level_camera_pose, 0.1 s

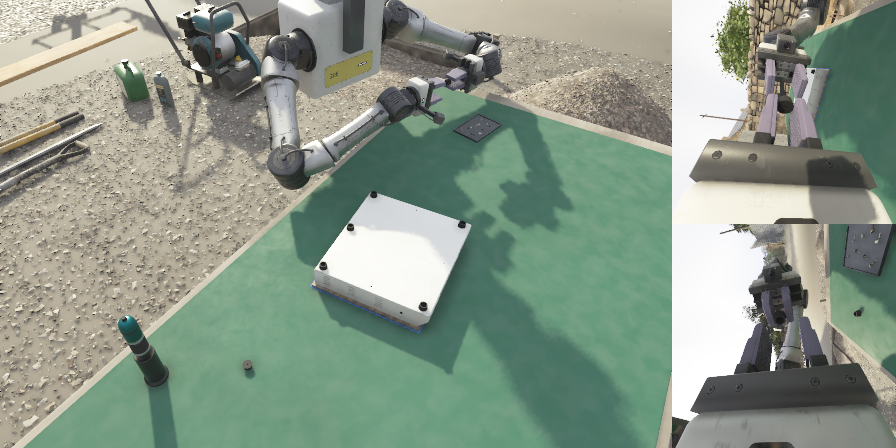R 287 665 1223, 78 9 62, -7 100 -5, 36. L 339 662 1267, -77 0 -64, 0 100 0, 18. Base. Camera 878, 0 70 71, 100 1 0
R572666556578509562493600495036 L585666567423500436500600500018 B500500500

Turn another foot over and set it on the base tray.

R574666558577502563498600498036 L585666567423500436499600500000
